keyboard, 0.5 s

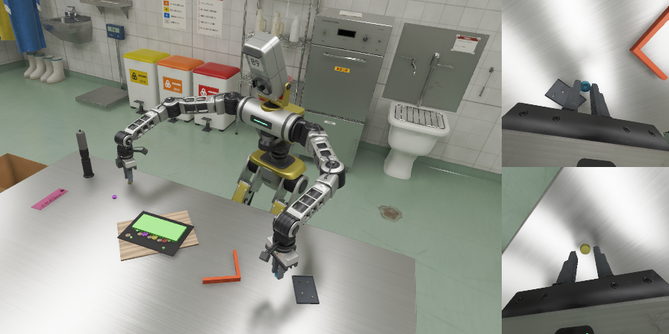R -493 957 1335, 0 100 0, 62 0 -78, 30. L 165 880 761, 0 100 1, -53 0 85, 19. Base. Camera 986, 5 53 84, 100 -9 0

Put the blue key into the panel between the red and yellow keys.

R> d1 f11 w1 L> x10
